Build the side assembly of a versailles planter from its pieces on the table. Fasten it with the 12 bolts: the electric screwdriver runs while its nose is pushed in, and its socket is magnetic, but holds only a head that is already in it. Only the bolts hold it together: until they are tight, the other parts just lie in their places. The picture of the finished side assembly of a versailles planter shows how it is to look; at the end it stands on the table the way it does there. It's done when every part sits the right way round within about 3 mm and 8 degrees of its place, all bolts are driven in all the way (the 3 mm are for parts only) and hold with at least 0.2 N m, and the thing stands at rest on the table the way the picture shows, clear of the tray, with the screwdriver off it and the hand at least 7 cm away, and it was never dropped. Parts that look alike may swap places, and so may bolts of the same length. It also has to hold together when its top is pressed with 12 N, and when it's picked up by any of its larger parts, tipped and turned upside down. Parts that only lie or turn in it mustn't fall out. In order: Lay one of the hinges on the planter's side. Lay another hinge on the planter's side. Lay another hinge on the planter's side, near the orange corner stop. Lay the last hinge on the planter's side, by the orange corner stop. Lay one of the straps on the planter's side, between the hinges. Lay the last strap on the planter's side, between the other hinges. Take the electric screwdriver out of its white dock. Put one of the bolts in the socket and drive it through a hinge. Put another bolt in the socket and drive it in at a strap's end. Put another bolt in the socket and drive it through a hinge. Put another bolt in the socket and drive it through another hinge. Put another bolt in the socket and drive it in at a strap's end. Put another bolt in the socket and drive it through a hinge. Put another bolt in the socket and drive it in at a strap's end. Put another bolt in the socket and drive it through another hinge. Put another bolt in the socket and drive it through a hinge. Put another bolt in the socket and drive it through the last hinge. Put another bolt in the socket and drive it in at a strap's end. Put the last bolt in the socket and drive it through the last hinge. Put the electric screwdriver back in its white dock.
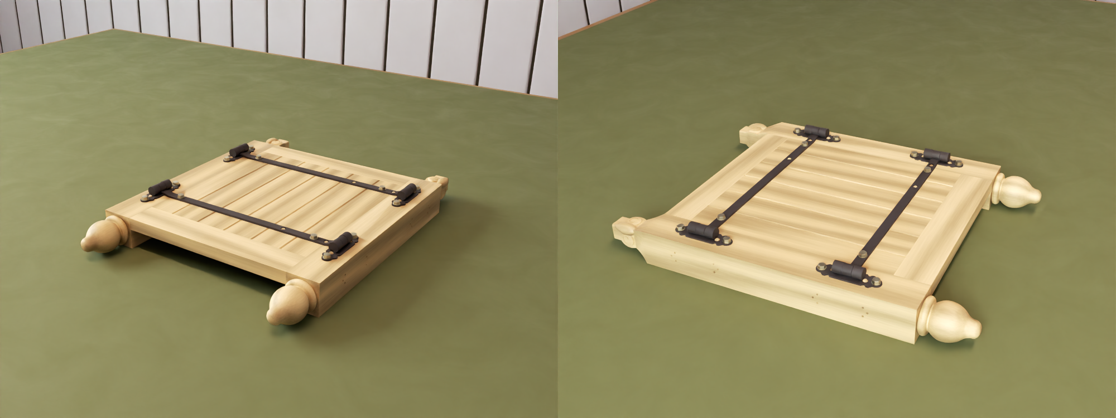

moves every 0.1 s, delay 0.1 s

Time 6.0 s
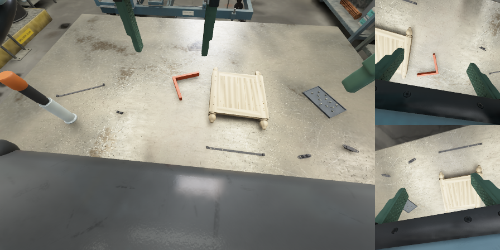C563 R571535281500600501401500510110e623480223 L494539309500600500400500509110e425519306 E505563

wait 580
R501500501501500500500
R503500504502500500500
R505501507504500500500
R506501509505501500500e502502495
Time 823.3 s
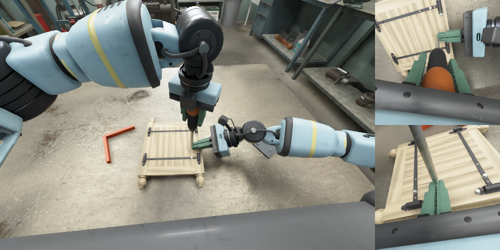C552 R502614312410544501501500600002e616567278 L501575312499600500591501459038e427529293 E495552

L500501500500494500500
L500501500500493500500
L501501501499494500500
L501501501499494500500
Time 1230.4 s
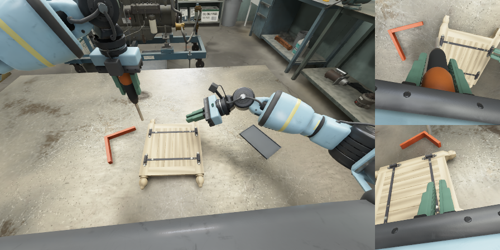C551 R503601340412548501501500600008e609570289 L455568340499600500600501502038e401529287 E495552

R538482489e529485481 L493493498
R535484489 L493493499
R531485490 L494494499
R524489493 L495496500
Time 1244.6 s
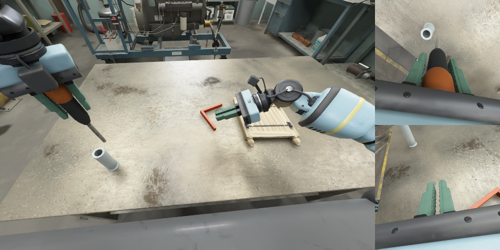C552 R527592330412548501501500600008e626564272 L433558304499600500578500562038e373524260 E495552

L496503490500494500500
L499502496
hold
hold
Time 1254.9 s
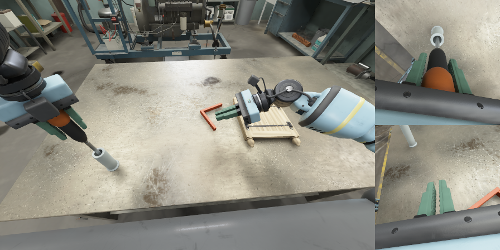C552 R527592330412548501501500600008e626564272 L427572299499600500571501570038e367532253 E495552

L500525499
L499521498
L499519498
L500517499e499503499
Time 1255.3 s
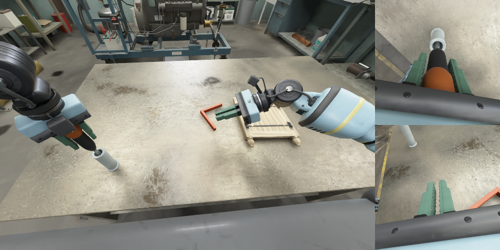C552 R527592330412548501501500600008e626564272 L427584299499600500571501570038e366537252 E495552

L501515500
L500511501
L500507501
L500506500
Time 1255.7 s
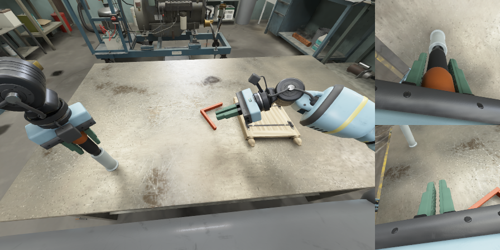C552 R527593330412548501501500600008e626565272 L426592298499600500571501570038e366540251 E495552

L501503500
L501502499
hold
hold
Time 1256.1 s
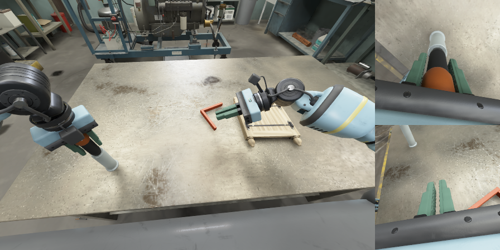C552 R527593330412548501501500600008e626566272 L426594299499600500571500570038e366540251 E495552

hold
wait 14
L501501499499500499515
L501501499499500499510
hold
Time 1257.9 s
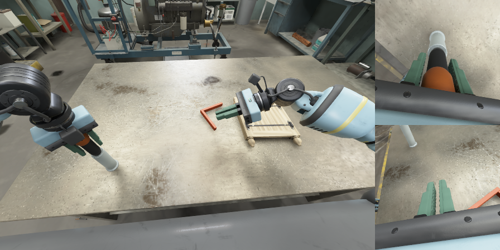C552 R527593330412548501501500600008e626566272 L426594299499600500571500570048e366541251 E495552

hold
L500501500500500500510
L500499500
L500497500
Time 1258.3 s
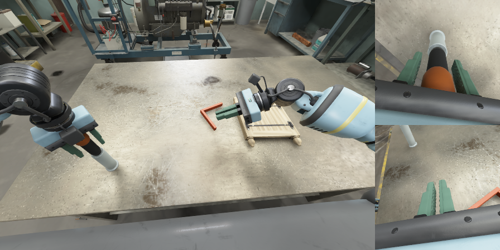C552 R527593330412548501501500600008e626566272 L427594298500600500571500570058e366541251 E495552

L500488500
L499477499
L499468499
L499463500
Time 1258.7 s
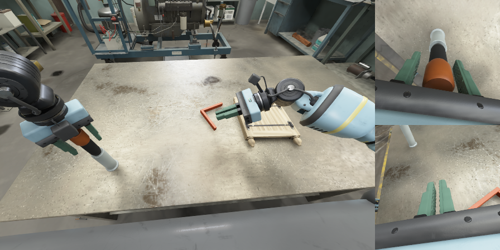C552 R527593330412548501501500600008e626566272 L426587298500600500571500570058e366539251 E495552

L499462501
L500463502
L501469501e504485504
Re500500500 L501479500
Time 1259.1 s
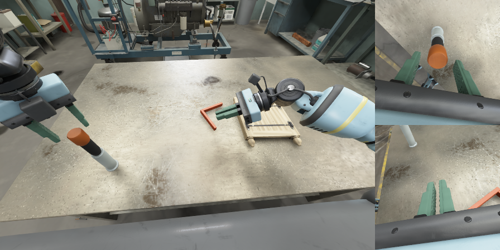C552 R527593330412548501501500600008e626566272 L426570299500600500571500570058e367533252 E495552

L500490500e502493501
hold
L500497500
hold
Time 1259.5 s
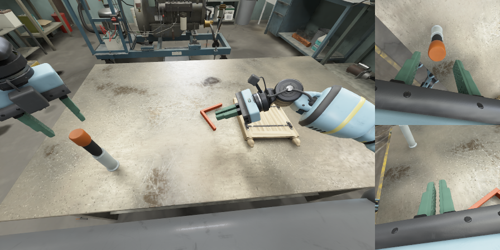C552 R527592330412548501501500600008e626564272 L427565299500600500571500570058e367529253 E495552

hold
hold
hold
hold
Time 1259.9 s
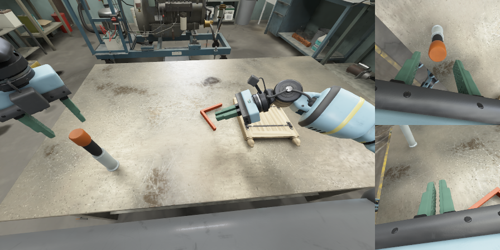C552 R527592330412548501501500600008e626564272 L427565299500600500571500570058e367529253 E495552

hold
hold
hold
hold
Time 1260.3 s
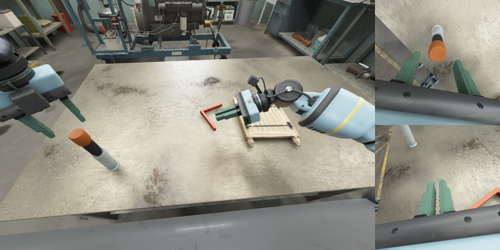C552 R527592330412548501501500600008e626564272 L427565299500600500571500570058e367529253 E495552

done
